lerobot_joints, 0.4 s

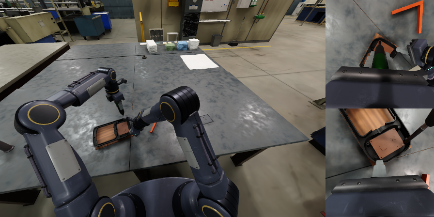R joints -42 55 -16 97 54 18 82, 485 138 42, 24 51 -83, 96 -22 15, 0. L joints 5 45 28 61 -39 85 -27, 588 186 186, -1 0 -100, -75 -66 1, 30. Torso joints 430. Base. Head -9 46. Camera 53 -12 685, 68 -11 -72, -16 -99 0
{"right_j1.pos": -41.5, "right_j2.pos": 55.2, "right_j3.pos": -16.0, "right_j4.pos": 96.6, "right_j5.pos": 53.6, "right_j6.pos": 18.2, "right_j7.pos": 81.7, "right_grip.pos": 0, "left_j1.pos": 5.1, "left_j2.pos": 45.4, "left_j3.pos": 27.7, "left_j4.pos": 60.9, "left_j5.pos": -38.8, "left_j6.pos": 85.4, "left_j7.pos": -26.7, "left_grip.pos": 27, "t1.pos": 430.3, "forward.pos": 0.0, "left.pos": 0.0, "turn_left.pos": 0.0, "pan.pos": -9.1, "tilt.pos": 46.0}

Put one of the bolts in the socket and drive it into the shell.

{"right_j1.pos": -41.4, "right_j2.pos": 55.5, "right_j3.pos": -15.8, "right_j4.pos": 96.4, "right_j5.pos": 53.7, "right_j6.pos": 18.2, "right_j7.pos": 81.5, "right_grip.pos": 0, "left_j1.pos": 5.1, "left_j2.pos": 45.8, "left_j3.pos": 27.6, "left_j4.pos": 60.9, "left_j5.pos": -38.9, "left_j6.pos": 85.0, "left_j7.pos": -26.7, "left_grip.pos": 0, "t1.pos": 430.0, "forward.pos": -0.1, "left.pos": -0.2, "turn_left.pos": 0.0, "pan.pos": -9.1, "tilt.pos": 46.0}
